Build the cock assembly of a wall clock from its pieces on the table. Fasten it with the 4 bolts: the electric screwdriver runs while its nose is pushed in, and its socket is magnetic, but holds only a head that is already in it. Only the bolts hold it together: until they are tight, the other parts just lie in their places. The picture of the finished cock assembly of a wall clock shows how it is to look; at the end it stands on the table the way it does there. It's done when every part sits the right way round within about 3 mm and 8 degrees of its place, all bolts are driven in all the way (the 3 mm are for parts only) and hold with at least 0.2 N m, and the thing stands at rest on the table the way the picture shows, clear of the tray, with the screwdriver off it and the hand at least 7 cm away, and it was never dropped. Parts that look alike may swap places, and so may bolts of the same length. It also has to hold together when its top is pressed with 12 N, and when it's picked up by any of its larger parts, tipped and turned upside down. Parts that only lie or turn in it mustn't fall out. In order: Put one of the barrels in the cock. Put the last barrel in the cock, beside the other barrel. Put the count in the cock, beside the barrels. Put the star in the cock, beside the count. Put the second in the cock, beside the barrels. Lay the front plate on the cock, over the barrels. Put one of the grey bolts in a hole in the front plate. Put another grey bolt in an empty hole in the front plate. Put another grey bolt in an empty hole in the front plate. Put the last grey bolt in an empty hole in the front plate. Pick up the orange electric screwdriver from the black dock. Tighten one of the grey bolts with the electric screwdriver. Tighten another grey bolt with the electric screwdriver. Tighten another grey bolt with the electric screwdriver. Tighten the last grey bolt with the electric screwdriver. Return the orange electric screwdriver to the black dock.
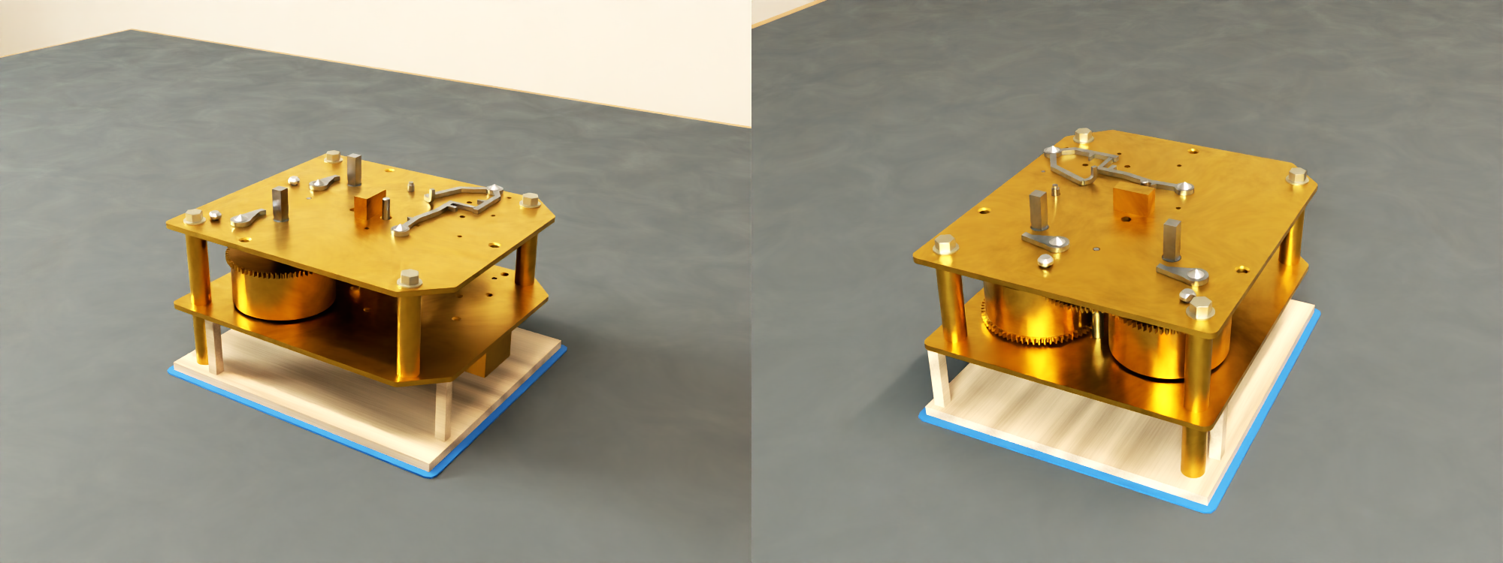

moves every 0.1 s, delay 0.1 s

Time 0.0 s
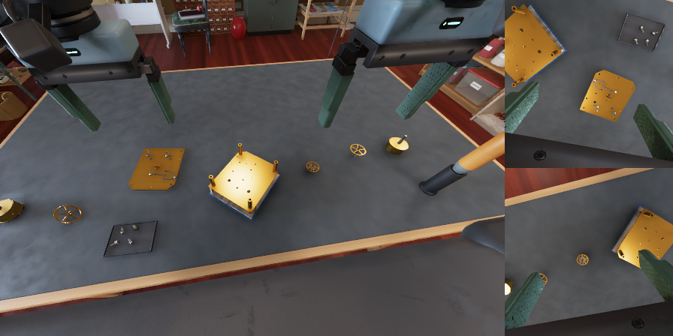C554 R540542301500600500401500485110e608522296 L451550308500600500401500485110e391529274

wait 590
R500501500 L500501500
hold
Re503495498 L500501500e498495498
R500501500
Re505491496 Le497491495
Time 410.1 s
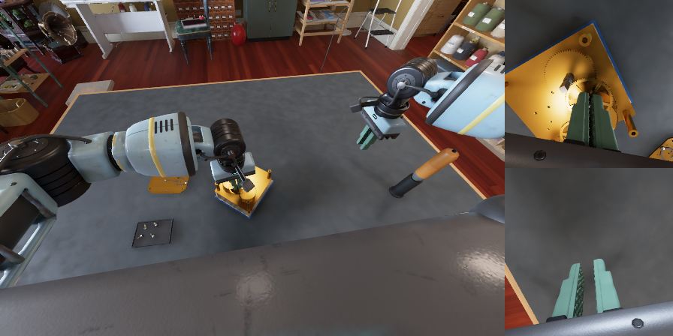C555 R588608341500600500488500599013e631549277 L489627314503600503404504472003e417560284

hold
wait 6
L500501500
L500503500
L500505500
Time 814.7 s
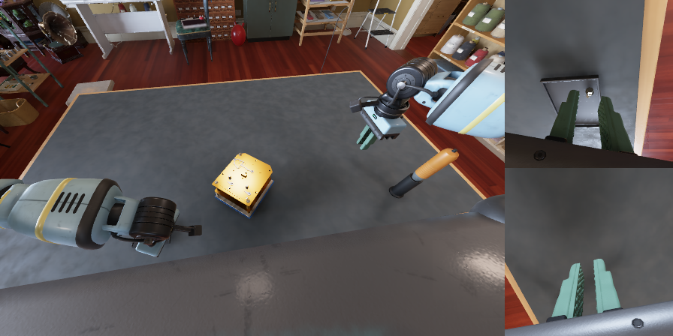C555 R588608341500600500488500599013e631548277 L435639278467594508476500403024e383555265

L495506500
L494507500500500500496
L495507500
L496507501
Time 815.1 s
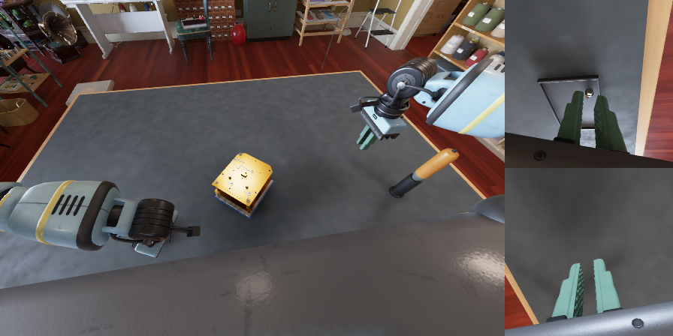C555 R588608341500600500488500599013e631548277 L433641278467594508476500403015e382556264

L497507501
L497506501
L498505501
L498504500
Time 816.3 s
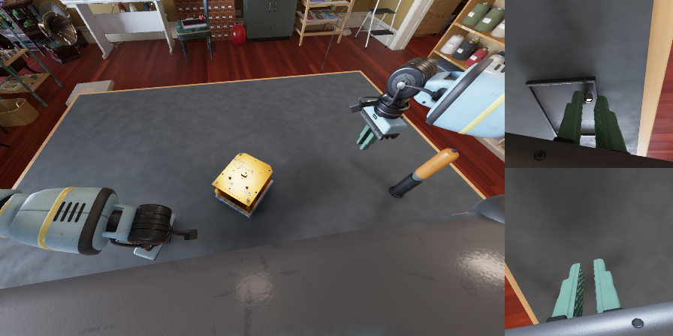C555 R588608341500600500488500599013e631548277 L431645277467594508476500403015e381557263

L499500497
L499500498
hold
hold
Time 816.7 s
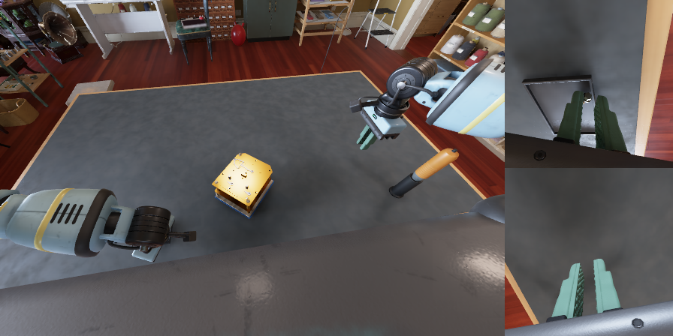C555 R588608341500600500488500599013e631548277 L430645276467594508476500403015e381557262

hold
hold
hold
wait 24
L501499499
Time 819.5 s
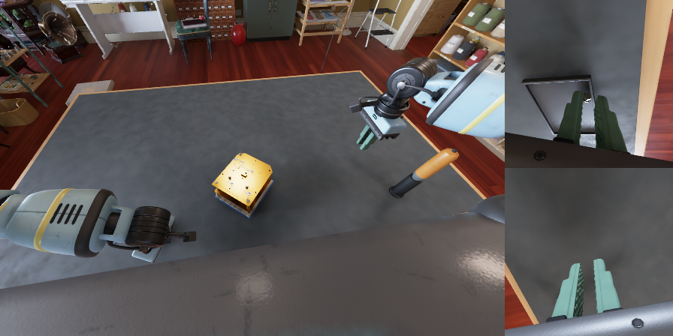C555 R588608341500600500488500599013e631548277 L430645276467594508476500403015e381557262

L501497499500500500505
L502493499
L503489500500500500507
L505487500
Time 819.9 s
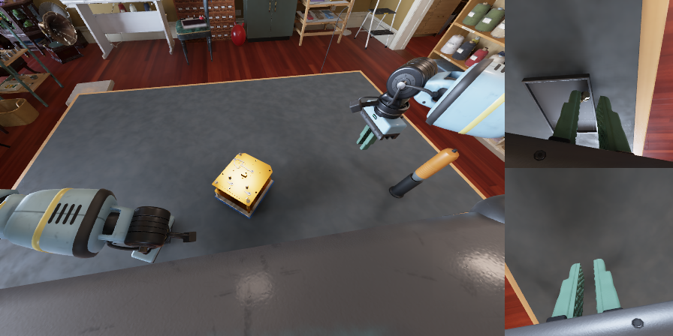C555 R588608341500600500488500599013e631548277 L431643275467594508476500403020e381557262

L505486499
L504489499
L503494500
L502498500
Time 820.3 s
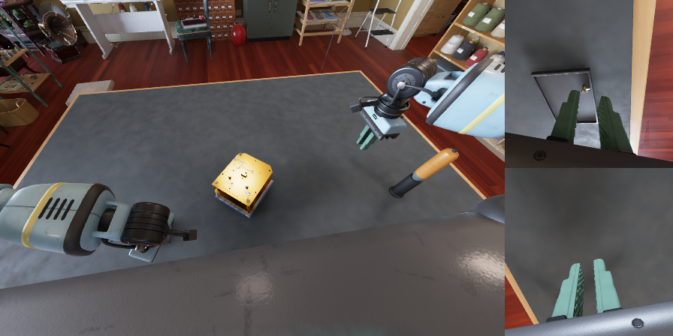C555 R588608341500600500488500599013e631548277 L433638275467594508476500403022e381554263

L500499500500500500505
hold
L500500500500500500497
hold
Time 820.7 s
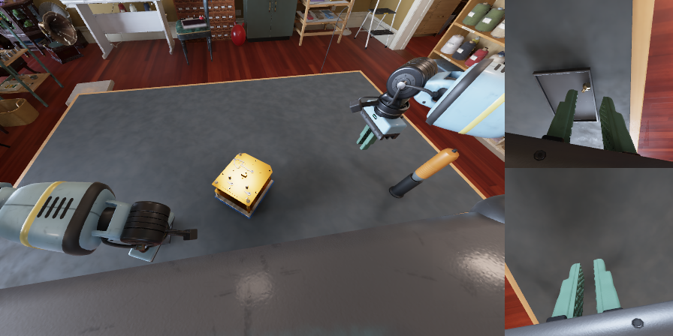C555 R588608341500600500488500599013e631548277 L433637275467594508476500403027e381554263

hold
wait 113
L500500500500500500503
L499502500500501500500
L498504501500502500494
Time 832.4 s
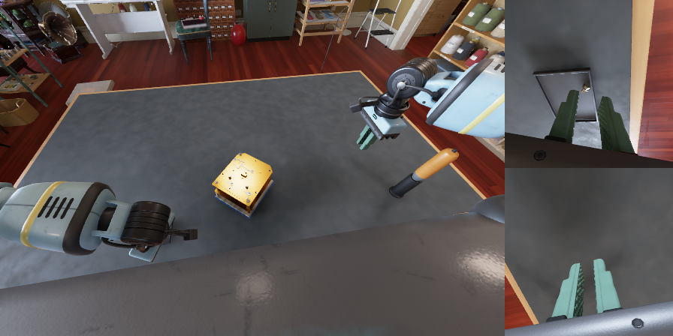C555 R588608341500600500488500599013e631548277 L433637275467594508476500403028e381554263

L496507502500504500500
L495509502500505500495
L495510502500505500500
L497509503500504501500
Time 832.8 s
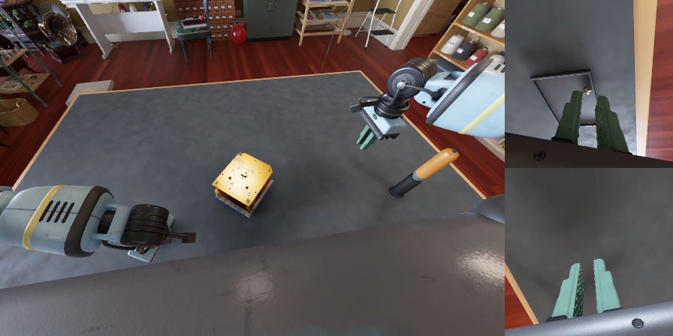C555 R588608341500600500488500599013e631548277 L431640276468594510470500405017e380555262

L498508502
L498507501
L498506501
L498505501
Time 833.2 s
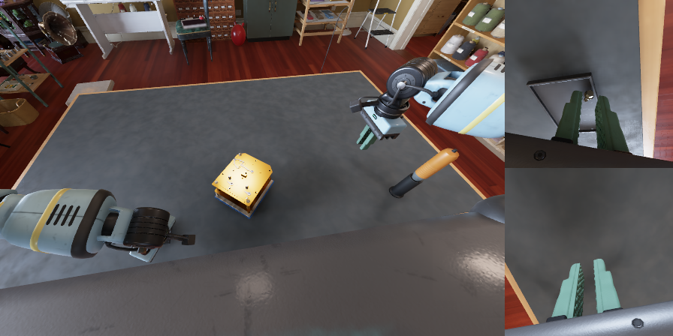C555 R588608341500600500488500599013e631548277 L430644277467594511468499405017e380556262

L499503501
L500501501
L500500503
L499500505
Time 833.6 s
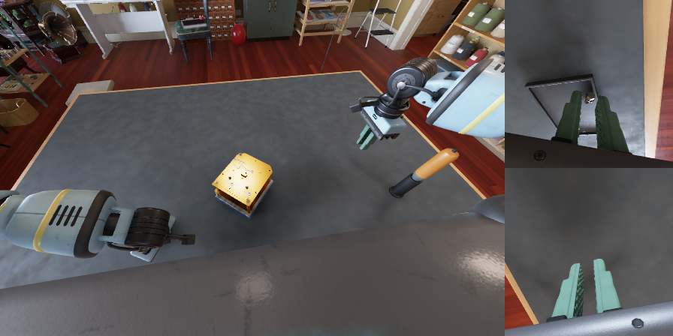C555 R588608341500600500488500599013e631548277 L430645277467594511468499405017e381557262

L499500505
L499500505
L499500505
L499500505
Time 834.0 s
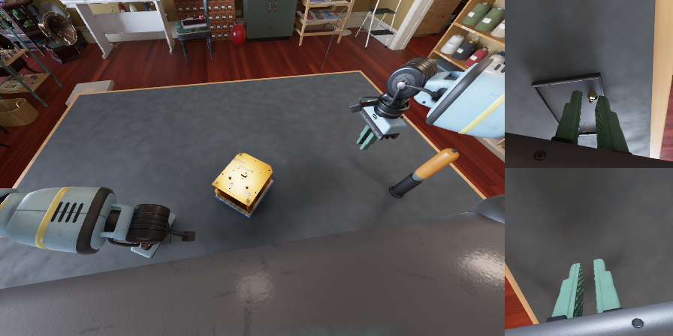C555 R588608341500600500488500599013e631548277 L429645279467594511468499405017e381557262

L498500505
L498500505
L498500504
L499500503
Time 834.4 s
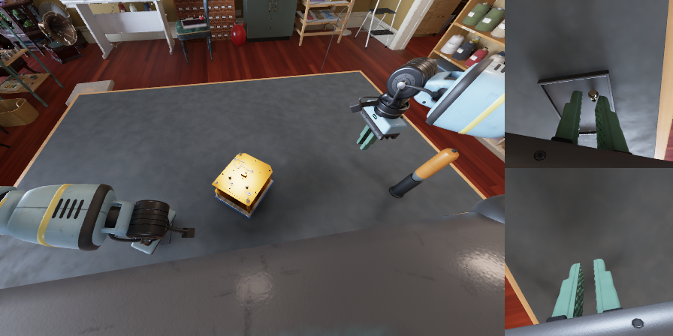C555 R588608341500600500488500599013e631548277 L429645281467594511468499405017e381556262

hold
L500500501
Le500497501
hold
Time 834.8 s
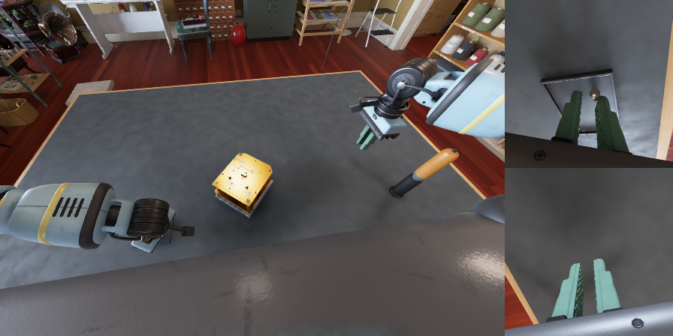C555 R588608341500600500488500599013e631548277 L428645282467594511468499405017e381556262

hold
hold
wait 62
L501499500
L501497499
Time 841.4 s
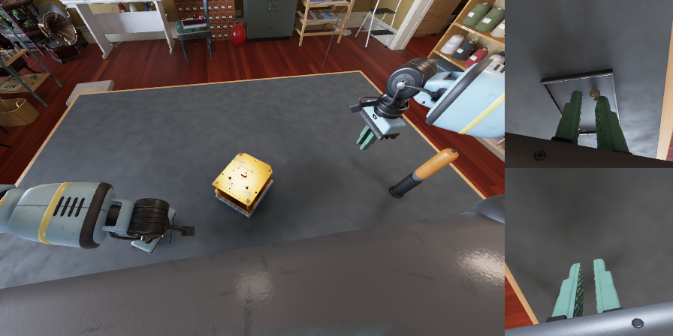C555 R588608341500600500488500599013e631548277 L428645282467594511468499405017e381556263

L502495498501497500500
L503495497500492500500
L505496497500485500500
L506497497500479500500
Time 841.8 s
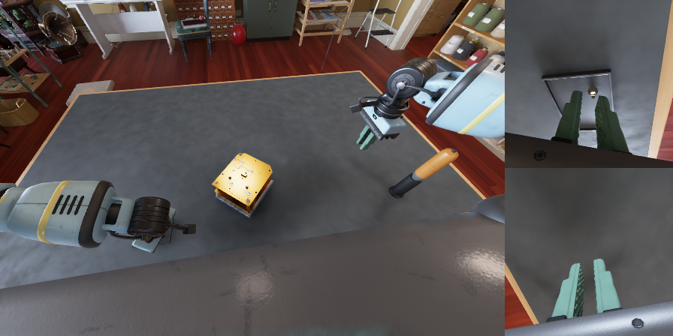C555 R588608341500600500488500599013e631548277 L430643281467594508476500403017e381555263

L505498498500481500500
L503499499500486500500
L501500499500493500500
hold
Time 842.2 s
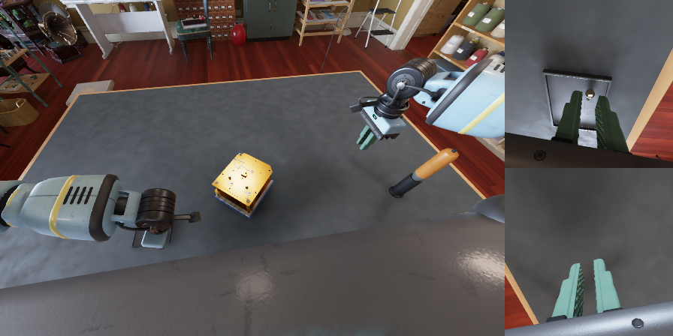C555 R588608341500600500488500599013e631548277 L431642281466594500500500400017e383558264

hold
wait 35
L500500500500499500503
L500501500
hold
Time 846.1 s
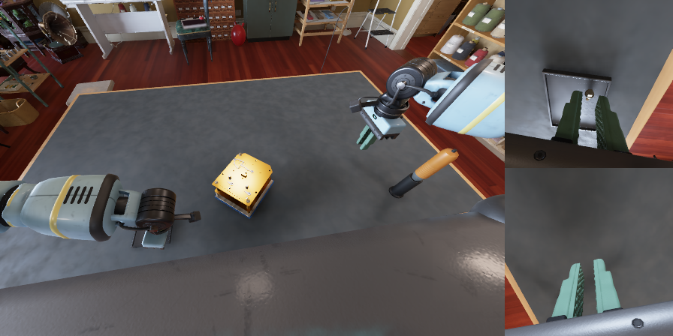C555 R588608341500600500488500599013e631548277 L432643280466594500501500400017e383558264

L500502500500500500495
L500502500
L499504500
L498506500
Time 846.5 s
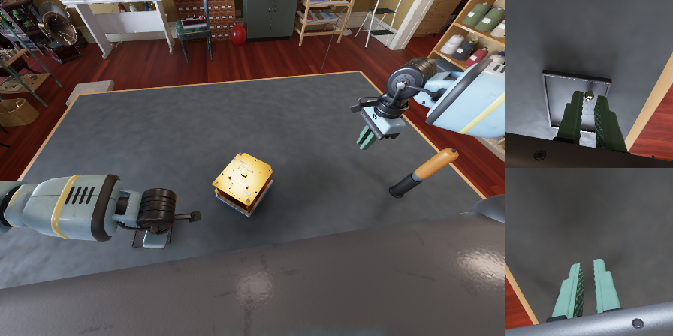C555 R588608341500600500488500599013e631548277 L432643280466594500501500400015e383558264

L498507499
L498507499e500500501
L498506500
L499504500
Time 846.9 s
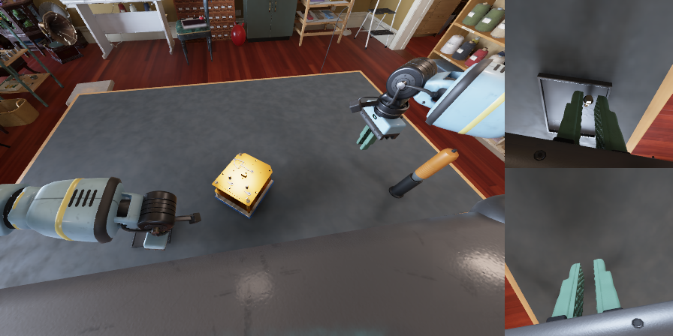C555 R588608341500600500488500599013e631548277 L431646280466594500501500400015e383559264

hold
L499502500500500500485
hold
hold
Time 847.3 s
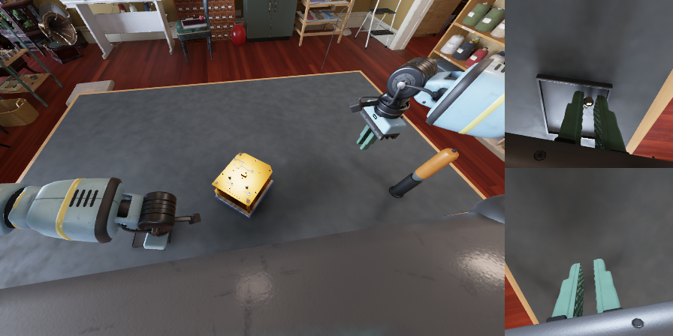C555 R588608341500600500488500599013e631548277 L431646280466594499501500400011e383559264

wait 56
L502499501500500498500
L506494503500500497500
L514485508499500494500
L524477514499501491500
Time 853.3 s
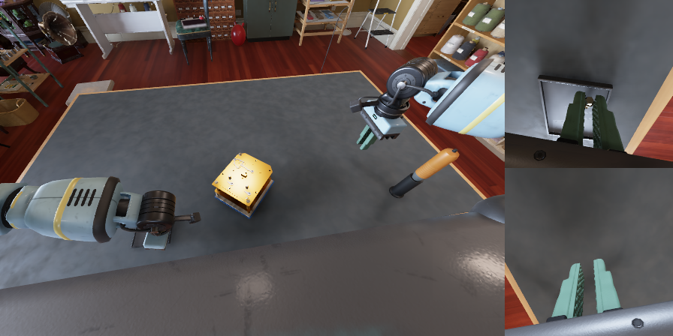C555 R588608341500600500488500599013e631548277 L432645281468595500501500400011e383558264

L532473518499501487500
L537473520498501485500
L539473522498502484500
L539474522498502484500
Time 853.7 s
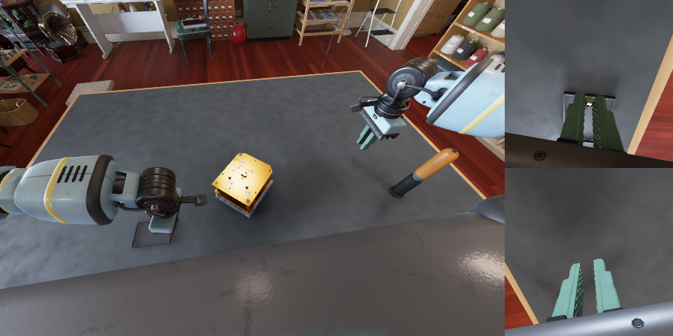C555 R588608341500600500488500599013e631548277 L444634288485599498500498400011e384554266

L540474522499501484500e508493508
L540474522499501483500
L540475523499502483500
L540477522499502483500
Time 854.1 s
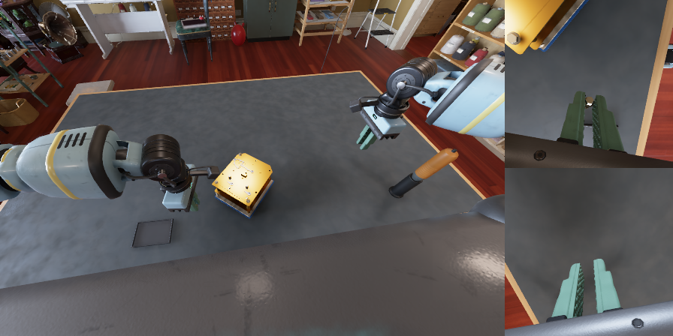C555 R588608341500600500488500599013e631548277 L461623298508600496497496400011e388552270

L541481523499501483500
L542487523499501482500
L545493524499502482500e519514511
L546497526500501481500
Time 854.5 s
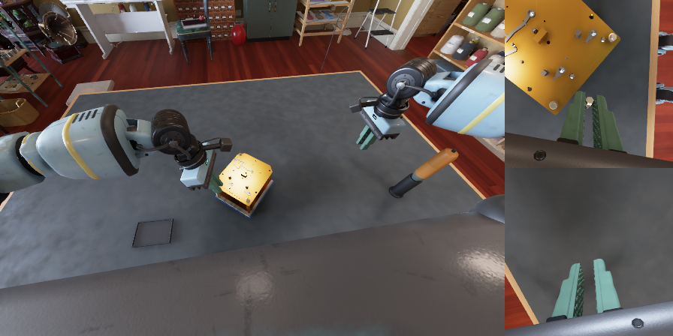C555 R588608341500600500488500599013e631548277 L479615307533594493493495400011e394555274

L546499526500501481500
L545498526500501481500
L544499526500501481500
L543500525500501481500
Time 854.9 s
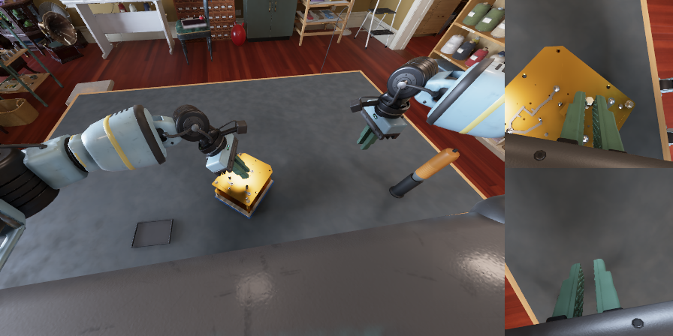C555 R588608341500600500488500599013e631548276 L499613318558581492490497401011e405563278

L537505521500501484500
L527510515501500489500
L515514509501500493500
L506517503
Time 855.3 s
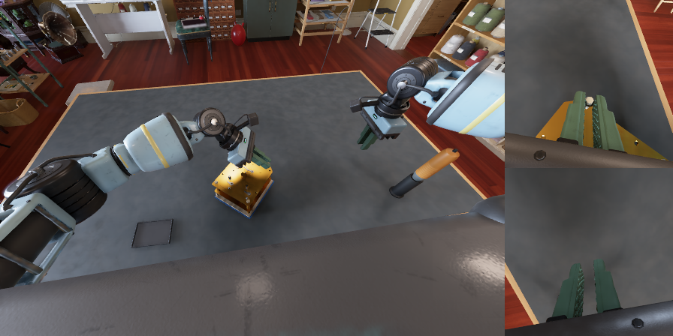C555 R588608341500600500488500599013e631548276 L515615328575566490488499401011e418573280

L501516501
L500511500
L500506501
hold
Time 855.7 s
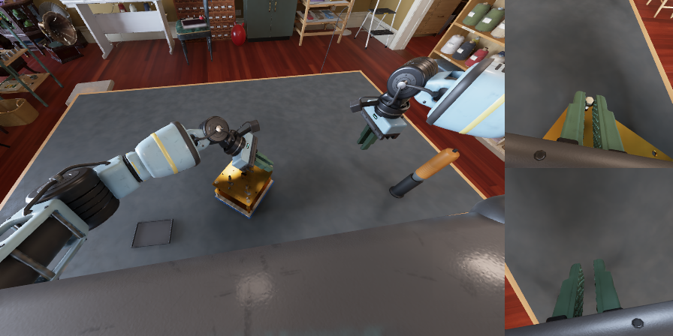C555 R588608341500600500488500599013e631548277 L516621329577564491488500401011e421577279

hold
hold
L499500500
hold
hold
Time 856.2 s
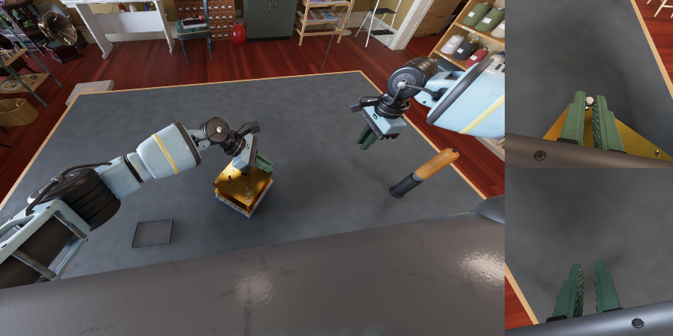C555 R588608341500600500488500599013e631548277 L516622329576564491488500401011e421577279

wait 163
L499501499
hold
hold
hold
hold
hold
hold
hold
hold
L501500500
hold
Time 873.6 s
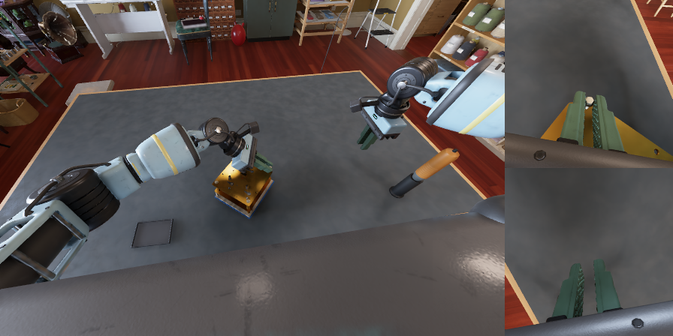C555 R588608341500600500488500599013e631548277 L516622329576564491488500401011e421578279

hold
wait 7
L500501500
L500503500
L500503500
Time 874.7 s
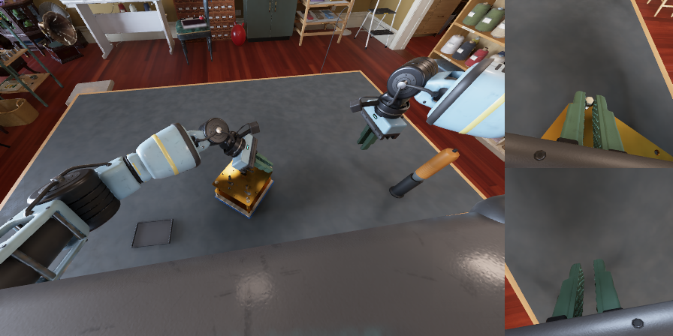C555 R588608341500600500488500599013e631548277 L516622329576564491488500401011e421578279

hold
hold
hold
hold
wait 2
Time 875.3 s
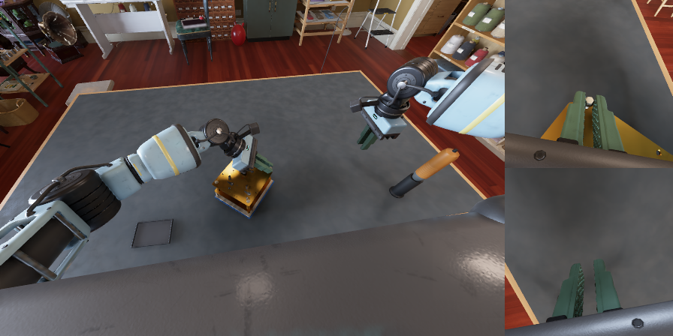C555 R588608341500600500488500599013e631548277 L516623329576564491488500401011e421578279

hold
hold
hold
hold
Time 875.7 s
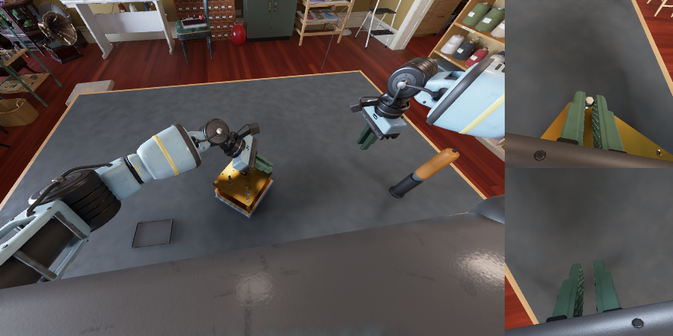C555 R588608341500600500488500599013e631548277 L516623329576564491488500401011e421578279

hold
hold
hold
hold
hold
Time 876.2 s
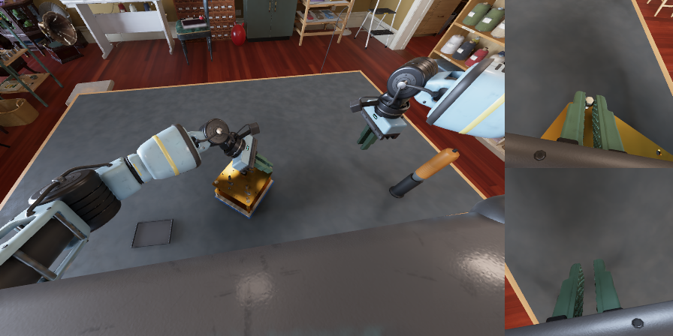C555 R588608341500600500488500599013e631548277 L516623329576564491488500401011e421578279

hold
hold
hold
hold
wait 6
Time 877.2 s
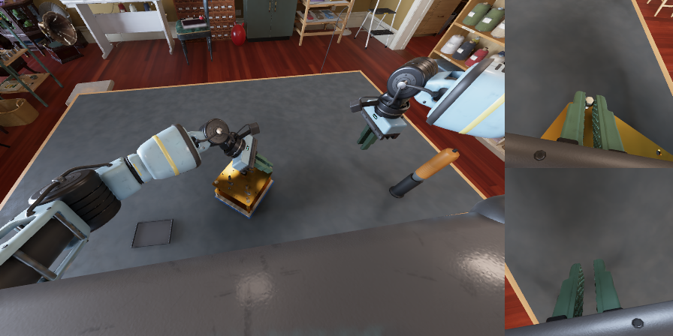C555 R588608341500600500488500599013e631548277 L516623329576564491488500401011e421578279

hold
hold
hold
hold
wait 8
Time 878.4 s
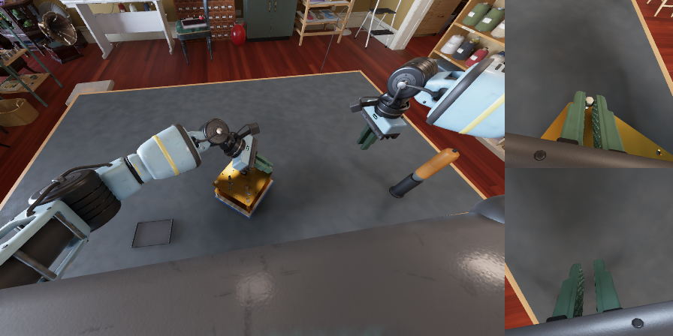C555 R588608341500600500488500599013e631548277 L516623329576564491488500401011e421578279

hold
hold
hold
hold
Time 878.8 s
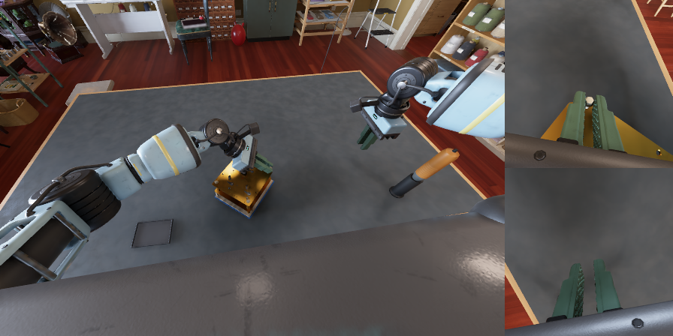C555 R588608341500600500488500599013e631548277 L516623329576564491488500401011e421578279

hold
hold
hold
hold
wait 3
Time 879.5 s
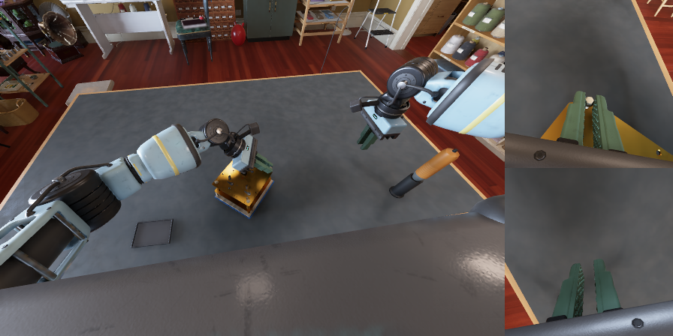C555 R588608341500600500488500599013e631548277 L516623329576564491488500401011e421578279

hold
hold
hold
hold
hold
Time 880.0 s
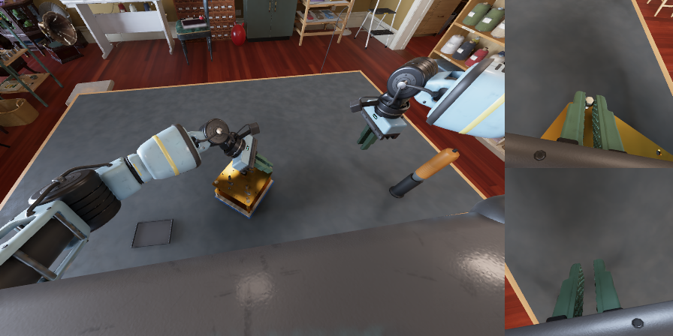C555 R588608341500600500488500599013e631548277 L516623329576564491488500401011e421578279

hold
hold
hold
hold
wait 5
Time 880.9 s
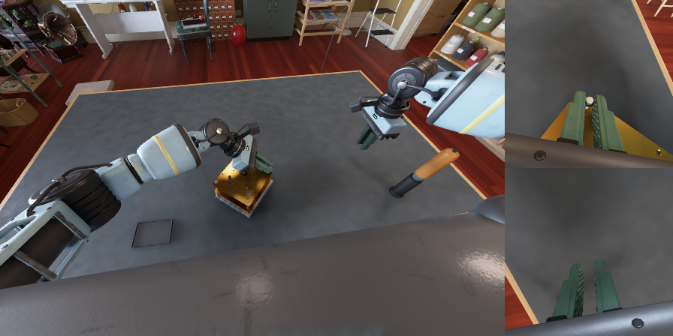C555 R588608341500600500488500599013e631548277 L516623329576564491488500401011e421578279

hold
hold
hold
L500500500500500500515
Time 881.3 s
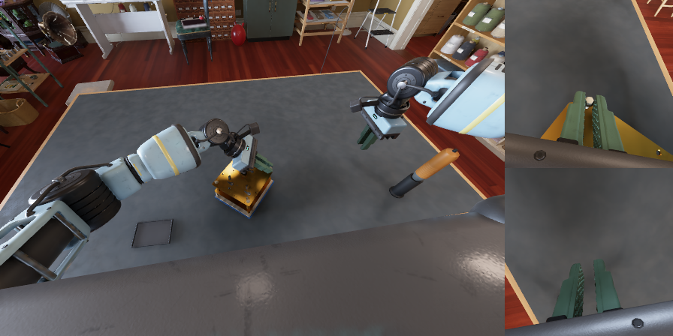C555 R588608341500600500488500599013e631548277 L516623329576564491488500401011e421578279

L500500500500500500506
hold
hold
hold
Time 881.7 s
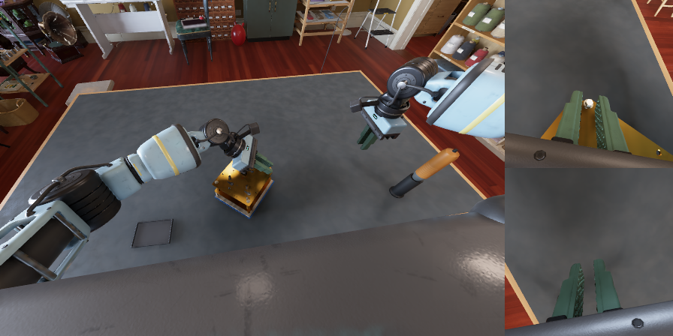C555 R588608341500600500488500599013e631548277 L516623329576564491488500401017e421578279

L499498500
L498496501
L496491501
L495487501
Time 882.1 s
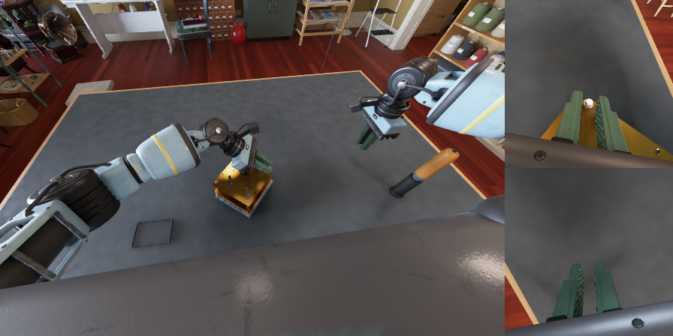C555 R588608341500600500488500599013e631548277 L516622329576564491488500401017e421578279

L493485501
L493485501
L494488501
L497492500
